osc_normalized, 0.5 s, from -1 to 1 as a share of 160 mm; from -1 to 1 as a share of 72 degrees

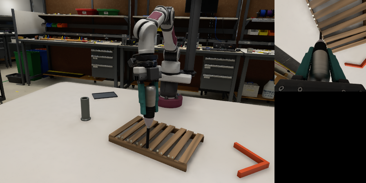R 544 10 176, 12 13 -98, -73 69 0, 36. Camera 1126 136 428, -91 -27 -31, -29 96 3

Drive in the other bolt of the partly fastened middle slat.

[0.000, -0.006, 0.002, 0.000, 0.000, 0.000, 0.35]
